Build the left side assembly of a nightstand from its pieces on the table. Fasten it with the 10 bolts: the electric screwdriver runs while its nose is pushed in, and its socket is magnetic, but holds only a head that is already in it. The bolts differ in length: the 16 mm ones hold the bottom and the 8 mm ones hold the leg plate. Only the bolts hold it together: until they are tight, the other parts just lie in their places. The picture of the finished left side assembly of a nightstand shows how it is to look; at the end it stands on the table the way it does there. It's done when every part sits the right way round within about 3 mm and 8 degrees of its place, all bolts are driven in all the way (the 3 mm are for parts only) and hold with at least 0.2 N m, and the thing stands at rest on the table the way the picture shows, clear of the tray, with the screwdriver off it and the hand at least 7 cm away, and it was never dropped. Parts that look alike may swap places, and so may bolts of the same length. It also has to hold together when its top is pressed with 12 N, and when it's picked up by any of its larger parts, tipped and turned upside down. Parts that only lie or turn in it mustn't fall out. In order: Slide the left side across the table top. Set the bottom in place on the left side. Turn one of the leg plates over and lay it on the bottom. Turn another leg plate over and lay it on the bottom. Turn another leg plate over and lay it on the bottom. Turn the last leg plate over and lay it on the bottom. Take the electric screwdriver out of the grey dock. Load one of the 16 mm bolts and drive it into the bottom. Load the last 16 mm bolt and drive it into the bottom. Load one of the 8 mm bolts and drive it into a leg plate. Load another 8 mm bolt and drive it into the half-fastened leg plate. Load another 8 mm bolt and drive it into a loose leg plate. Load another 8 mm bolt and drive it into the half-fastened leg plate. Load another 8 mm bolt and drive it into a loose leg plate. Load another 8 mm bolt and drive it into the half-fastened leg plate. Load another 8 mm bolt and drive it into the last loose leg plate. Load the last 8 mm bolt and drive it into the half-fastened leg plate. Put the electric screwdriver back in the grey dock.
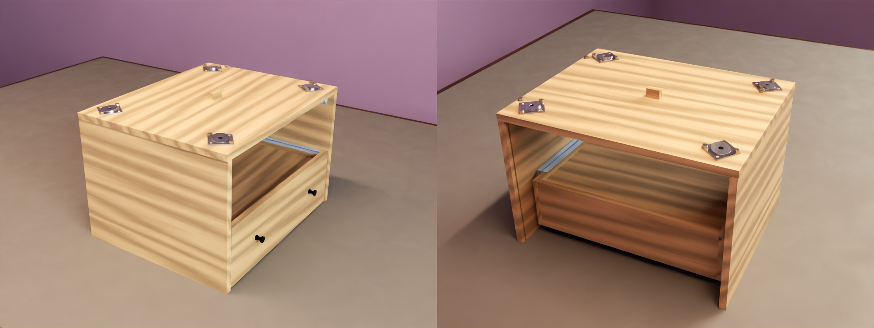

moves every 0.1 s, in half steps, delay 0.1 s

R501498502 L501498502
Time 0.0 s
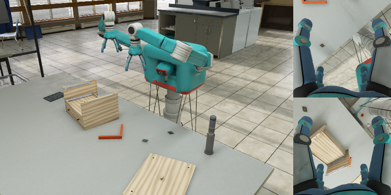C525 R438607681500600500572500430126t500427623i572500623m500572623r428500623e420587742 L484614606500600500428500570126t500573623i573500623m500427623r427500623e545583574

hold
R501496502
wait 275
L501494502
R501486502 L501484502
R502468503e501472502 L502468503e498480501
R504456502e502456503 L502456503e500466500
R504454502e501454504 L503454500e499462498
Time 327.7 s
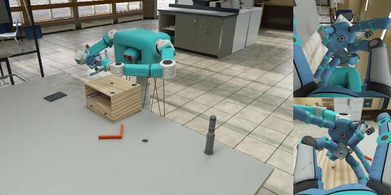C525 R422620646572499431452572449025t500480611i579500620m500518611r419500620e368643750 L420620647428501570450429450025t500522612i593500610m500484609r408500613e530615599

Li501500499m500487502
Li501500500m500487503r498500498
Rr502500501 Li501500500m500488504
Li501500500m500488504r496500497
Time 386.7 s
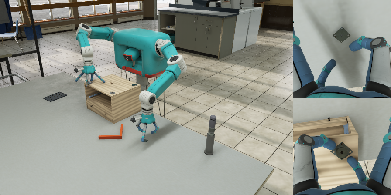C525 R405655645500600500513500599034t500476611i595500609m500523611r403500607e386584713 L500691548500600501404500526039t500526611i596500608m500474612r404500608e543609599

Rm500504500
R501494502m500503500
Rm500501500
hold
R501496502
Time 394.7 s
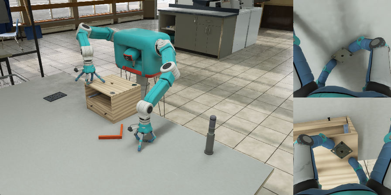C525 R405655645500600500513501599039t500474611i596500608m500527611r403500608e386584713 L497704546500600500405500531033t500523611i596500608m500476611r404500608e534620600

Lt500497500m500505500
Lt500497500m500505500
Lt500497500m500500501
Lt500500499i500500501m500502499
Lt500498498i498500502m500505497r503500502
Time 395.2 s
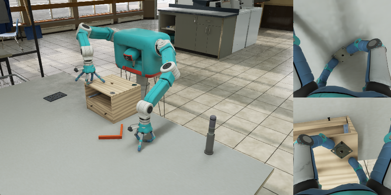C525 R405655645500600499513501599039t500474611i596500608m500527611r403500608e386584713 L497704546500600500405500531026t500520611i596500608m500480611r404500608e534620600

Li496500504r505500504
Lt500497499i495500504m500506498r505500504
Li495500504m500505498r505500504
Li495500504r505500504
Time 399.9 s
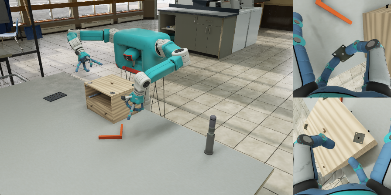C525 R405633654553564445453576544039t500474611i596500608m500527611r404500608e357599754 L479664570472592527407467518019t500517611i585500616m500485611r414500617e549599600

R513462510429472498500 L468454551519496516500
R518464504427478500500 L466456551519496516500
R523468498427482500500 L462458553519496516500r499500499
R527474492434488502500 L462460553519496516500
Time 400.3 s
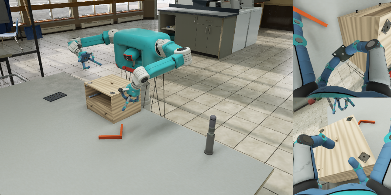C525 R408625656567531432450586489039t500474611i596500608m500527611r404500608e357620762 L471655582461584539412454510019t500517611i587500616m500485611r414500617e551597601

R526482488444494502500 L464460552519496516500
R522488486461496502500 L465460554521496514500i501500499
R514492489478498501500 L462460556521496514500
R508494497490500500500 L462460556519496516500
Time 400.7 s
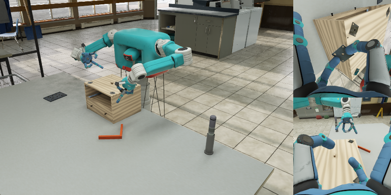C525 R413621654571503430451573453039t500474611i596500608m500527611r404500608e364639760 L462646593451572549417444500019t500517611i586500616m500485611r414500616e552597601

L461462554520496517500i499500500
L461464554520498517500
R503496500 L461466554521498514500
L462464556521498514500e490504497
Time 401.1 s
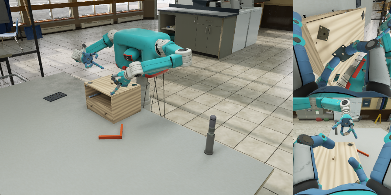C525 R414620653571500430451571450039t500474611i596500608m500527611r404500608e365641759 L455639604443560556424436490019t500517611i586500616m500485611r413500616e552599601

L462464556521498514500i501500500
L460466557519496516500
L458470557521496514500
L456468555521498514500
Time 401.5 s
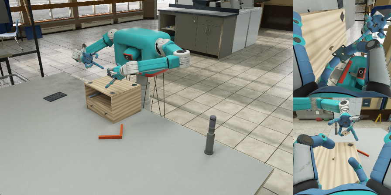C525 R414620653571500430451571450039t500474611i596500608m500527611r404500608e365641759 L446632616436544563431431478019t500517611i587500616m500485611r413500616e549601600

L456470558519500516500
L456472558519498516500
L456474558521498514500
L454478559521500514500
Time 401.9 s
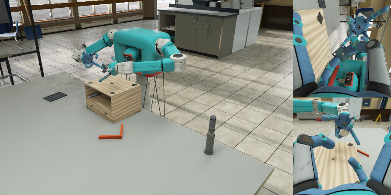C525 R414620653571500430451571450039t500474611i596500608m500527611r404500608e365641759 L434625630431524568440428465019t500517611i587500616m500485611r413500616e544607599

L453480558520500513500
L458484551518498511500
L465486544516498511500
L476490531512500509500e472526503
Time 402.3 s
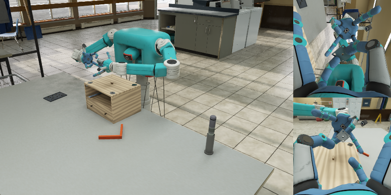C525 R414620653571500430451571450039t500474611i596500608m500527611r404500608e365641759 L424621642429508570447429454018t500517611i587500616m500485611r413500616e535616599

L484494519506500505500
hold
L501496504
hold
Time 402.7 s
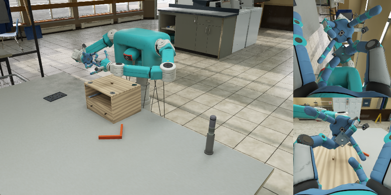C525 R414620653571500430451571450039t500474611i596500608m500527611r404500608e365641759 L420620647429501570450429450018t500517611i587500616m500485611r413500616e530620600

L501496502
hold
hold
hold
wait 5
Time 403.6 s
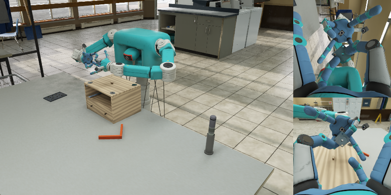C525 R414620653571500430451571450039t500474611i596500608m500527611r404500608e365641759 L420620647429501570450429450018t500517611i587500616m500485611r413500616e530620600

hold
hold
hold
hold
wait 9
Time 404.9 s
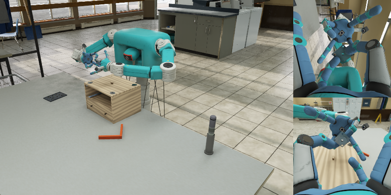C525 R414620653571500430451571450039t500474611i596500608m500527611r404500608e365641759 L420620647429501570450429450018t500517611i587500616m500485611r413500616e530620600

R504496499
R508496494
R514494489
R520494483
R523494480
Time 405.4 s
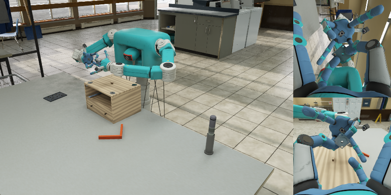C525 R415620652571500430451571450039t500474611i596500608m500527611r404500608e365641758 L420620647429501570450429450018t500517611i587500616m500485611r413500616e530620600

R523494480502500499500
R520494483
R513496488500500500500
R511496492
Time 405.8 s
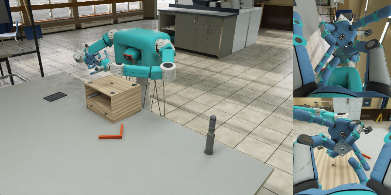C525 R420620647571500430451572450039t500474611i596500608m500527611r404500608e366640752 L420620647429501570450429450018t500517611i587500616m500485611r413500616e530620600

R509496496
R506496498
hold
hold
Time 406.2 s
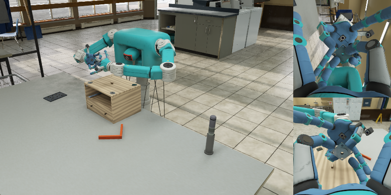C525 R421619646571500430451571450039t500474611i596500608m500527611r404500608e367639751 L420620647429501570450429450018t500517611i587500616m500485611r413500616e530620600

hold
hold
hold
hold
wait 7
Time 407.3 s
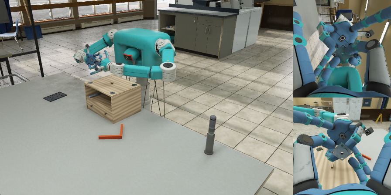C525 R421620646571500430451571450039t500474611i596500608m500527611r404500608e367639751 L420620647429501570450429450018t500517611i587500616m500485611r413500616e530620600

hold
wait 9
Rt500505500m500495500
hold
Rm500495500
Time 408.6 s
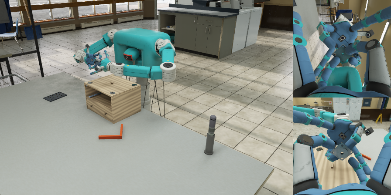C525 R421620646571500430451571450037t500475611i596500608m500526611r404500608e367639751 L420620647429501570450429450018t500517611i587500616m500485611r413500616e530620600

Rt500503500m500495500
Rm500495500
Rt500503500m500495500
Rt500499500m500499500
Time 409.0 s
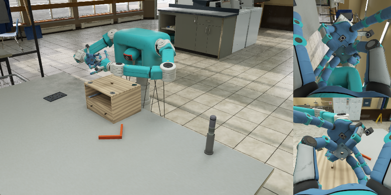C525 R421620646571500430451571450026t500480611i596500608m500520611r404500608e367639751 L420620647429501570450429450018t500517611i587500616m500485611r413500616e530620600

Ri499500501m500499499r501500501
Ri498500502r502500502
Rt500502500m500498499
Ri497500503r502500502
Ri497500503m500498499
hold
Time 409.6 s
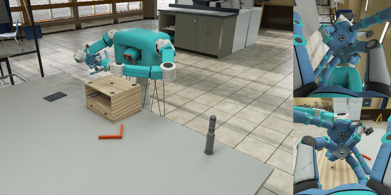C525 R421620646571500430451571450026t500480611i594500610m500519611r405500610e367639751 L420620647429501570450429450018t500517611i587500616m500485611r413500616e530620600

Ri499500500
Ri501500499
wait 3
Rt500501499
hold
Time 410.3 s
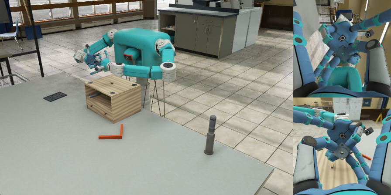C525 R421620646571500430451571450025t500480611i591500613m500519611r406500611e367639751 L420620647429501570450429450018t500517611i587500616m500485611r413500616e530620600

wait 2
Rm500498500
Rm500497499
Rt500503499i500500499m500495498r502500502
Rt500503498i499500501m500494497r504500503
Ri498500502r505500504
Ri498500501m500495498r504500503
Rt500503499i498500501r505500503
Ri498500501
Ri496500503r504500503
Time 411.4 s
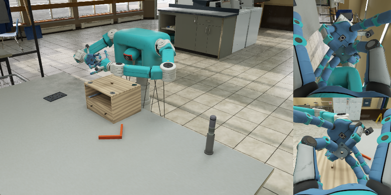C525 R421620646571500430451571450023t500480610i587500616m500517610r413500616e367639751 L420620647429501570450429450018t500516611i587500616m500485611r413500616e530620600

Ri495500503r505500503
Ri496500502r504500502 Lt500498499
Ri499500500r501500500 Lt500501499i503500498m500500499r497500498
Ri498500501r501500501 Lt500507501i507500495m500493500r493500495
Ri497500502r503500501 Lt500509500i509500493m500489500r492500494
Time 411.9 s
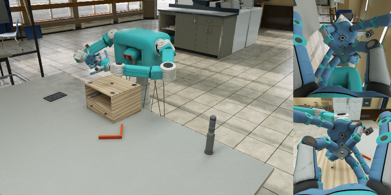C525 R421620646571500430451571450023t500481611i582500619m500517610r418500619e367639751 L420620647429501570450429450018t500517611i587500616m500485611r413500615e530620600

Rr503500501 Lt500510501m500488501r493500494
Rr501500500 Lt500507501m500493501
Ri499500500r501500500 Lt500502500m500497500
Lr499500499
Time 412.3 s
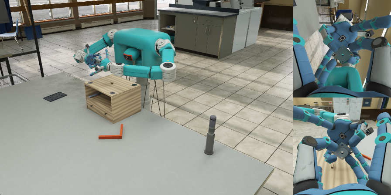C525 R421620646571500430451571450023t500481611i580500620m500517611r421500620e367639751 L420620647429501570450429450039t500526611i595500609m500474611r405500609e530620600

hold
hold
Rr499500500
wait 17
R498496504t500502499i501500500m500496498r499500500 L504496499
R494498509i502500499m500497498r498500499 L509496496
R489498516i503500499r498500499 L516496488
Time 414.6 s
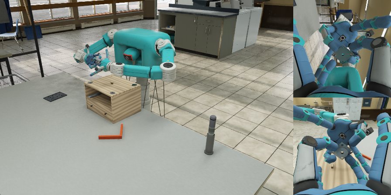C525 R421620646571500430451571450023t500481611i579500620m500517611r421500620e367639751 L420620647429501570450429450040t500527611i596500609m500473611r404500608e531620600

R487498520501500502500t500501499i503500498r497500498 L524496479
R486500525504500505500i503500498 L538496464
R489500526508500507500m500498499r497500498 L550496453
R497500522509500508500i502500499 L560496443
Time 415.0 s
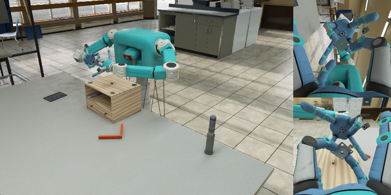C525 R418620650571502430450571451023t500481611i583500618m500517610r417500618e365639755 L426620641429501570450429450040t500527611i596500609m500473611r404500608e536619600

R500500517511500512500i502500499r498500499 L568498437
R504502515512498513500 L571498434
R502500513512498513500 L569496436
R503500510512500513500e482452503 L569496436e550482510
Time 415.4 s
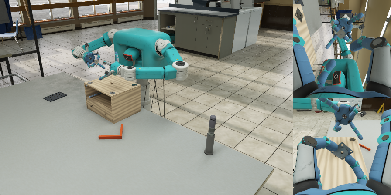C525 R417621653571512430445571456023t500481610i585500617m500517610r415500617e361632758 L438620630428501570450429450040t500527611i596500609m500473611r404500608e550618601

R504500509512500513500 L568496434
R504500509512500513500i501500499r499500499 L568496434
R504500509512500513500 L568494437
R504500509512500513500 L562496443
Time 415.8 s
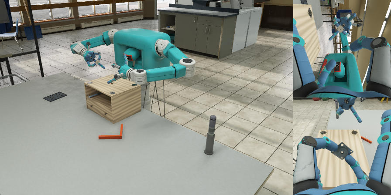C525 R418623656569527433438569463023t500481610i585500617m500517610r415500617e358622759 L454620613428501570450429450040t500527611i596500609m500473611r404500608e559614604

R506500508512500513500 L552498453
R506500508511500512500 L535498466e510490503
R506500508512500513500 L520498480501500502500
R504500509512500513500e498456494 L510496493
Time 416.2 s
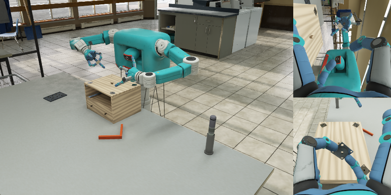C525 R419624657566539436431566469023t500481610i586500616m500517610r414500616e357614758 L465620602428500570450429450040t500527611i596500609m500473611r404500608e564612605

R506500508512500513500
R507502510512500513500
R506502508512500513500
R505500506512500513500
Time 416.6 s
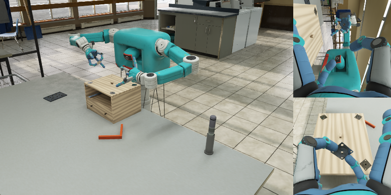C525 R420625659562550439426562475023t500481610i586500616m500517610r414500616e356605756 L467620601428500570451429449040t500527611i596500609m500473611r404500608e564611605

R508500507512500513500
R509500508512500513500
R506502508512500513500
R506502508512500513500
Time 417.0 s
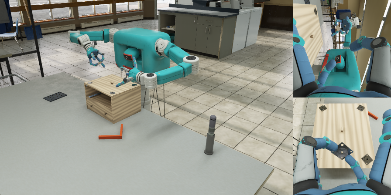C525 R421626660556562445419556481023t500481610i586500616m500517610r414500616e357599753 L467620601428500570451429449040t500527611i596500609m500473611r404500608e564611605

R508500507512500513500
R508500507512500513500
R508502507514500512500
R508502507514500512500
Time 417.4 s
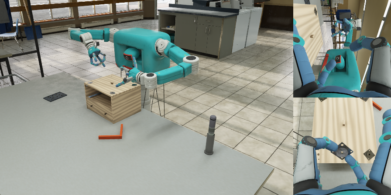C525 R422628662549572451414549486023t500481610i586500616m500517610r414500616e359594750 L467620601428500570451429449040t500527611i596500609m500473611r404500608e564611605

R508502507511500512500
R506502505512500513500
R506502505512500513500
R508500504511498514500
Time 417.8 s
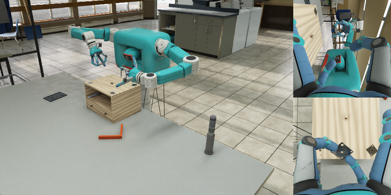C525 R423629663542581459410542491023t500481610i586500616m500517610r414500616e361589746 L467620601428500570451429449040t500527611i596500609m500473611r404500608e564611605

R508502507508494514500
R508502507506490515500
R506500505506488515500
R506500505505486516500
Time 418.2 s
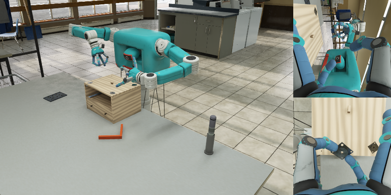C525 R424631664536587465407534490023t500481610i586500616m500517610r414500616e363585741 L467620601428500570451429449040t500527611i596500609m500473611r404500608e564611605

R506502505504484515500
R506502505504484515500
R506502505505484514500
R506500505505482514500
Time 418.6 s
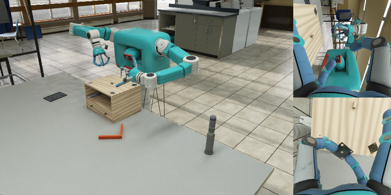C525 R425632665528592473405523480023t500481610i586500616m500517610r414500616e366583737 L467620601428500570451429449040t500527611i596500609m500473611r404500608e564611605

R506500505505482514500
R506502505505484514500
R506502505506484515500
R506500505506482515500
